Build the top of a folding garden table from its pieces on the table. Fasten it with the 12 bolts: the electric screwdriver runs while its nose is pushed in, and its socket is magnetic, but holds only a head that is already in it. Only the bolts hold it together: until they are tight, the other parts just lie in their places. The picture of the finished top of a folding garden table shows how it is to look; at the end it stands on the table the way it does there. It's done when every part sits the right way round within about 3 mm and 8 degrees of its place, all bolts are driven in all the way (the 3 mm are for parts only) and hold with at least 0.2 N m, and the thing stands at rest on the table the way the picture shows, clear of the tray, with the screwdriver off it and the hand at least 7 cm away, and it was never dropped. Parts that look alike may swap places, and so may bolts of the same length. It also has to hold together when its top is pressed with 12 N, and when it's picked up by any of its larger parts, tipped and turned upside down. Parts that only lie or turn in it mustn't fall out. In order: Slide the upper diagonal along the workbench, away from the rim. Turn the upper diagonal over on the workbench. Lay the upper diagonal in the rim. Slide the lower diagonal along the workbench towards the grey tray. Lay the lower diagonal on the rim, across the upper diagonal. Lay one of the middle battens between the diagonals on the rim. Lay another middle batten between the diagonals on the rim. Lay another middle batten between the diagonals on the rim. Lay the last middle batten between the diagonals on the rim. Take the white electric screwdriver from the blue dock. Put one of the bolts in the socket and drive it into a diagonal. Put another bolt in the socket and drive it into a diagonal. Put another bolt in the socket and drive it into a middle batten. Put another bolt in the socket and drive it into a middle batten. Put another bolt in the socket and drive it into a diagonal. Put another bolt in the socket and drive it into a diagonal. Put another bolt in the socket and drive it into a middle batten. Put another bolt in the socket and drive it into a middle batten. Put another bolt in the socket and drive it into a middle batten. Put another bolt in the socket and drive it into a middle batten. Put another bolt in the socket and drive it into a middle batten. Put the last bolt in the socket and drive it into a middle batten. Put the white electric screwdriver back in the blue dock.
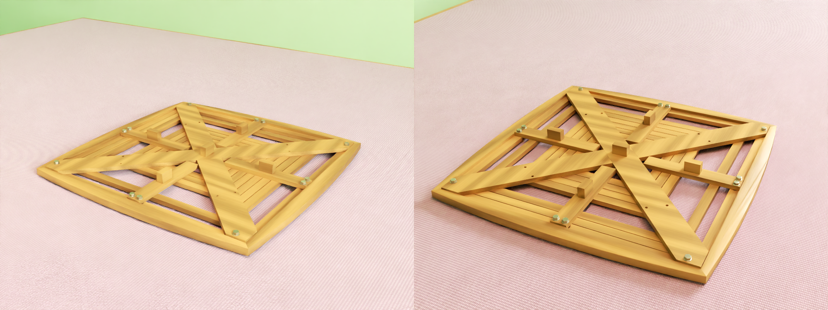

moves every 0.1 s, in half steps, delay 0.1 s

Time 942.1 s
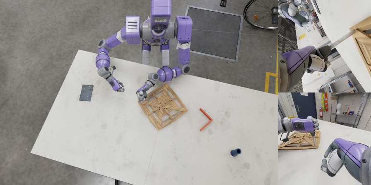C566 R450899437552585510522498402000t518536607i518558608m506543574r490540566e415878528 L496884398507511401599508507000t536437603i520463569m505465569r491467563e581897481

R394512498498526514500 L542514491504500537500t499498499
R395512501498524514500 L541516493505500536500
R394512503499524515500 L532512493503500526500
R397512502499526515500 L516504494502500514500
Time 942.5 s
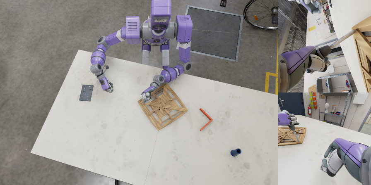C566 R428902437544590499504497400000t518536607i518558608m506543574r490540566e415876533 L504887396503517402594533508000t535437603i520463569m505464569r491467563e583901490

R396512499499526515500 L504494497
R395512497502526514500 L500486500
R393510496504526515500 L500474500
R393510496504526515500 L500466500
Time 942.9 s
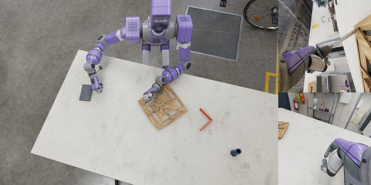C566 R409904437536593493488497401000t518536607i518558608m506543574r490540566e413874533 L505886395502518402593536508000t535437603i520463569m505464569r491467563e583901490

R395510497504526515500 L500468500
R394510498505526513500 L502478501
R400516497506524512500
R406526497506522512500 L500496500
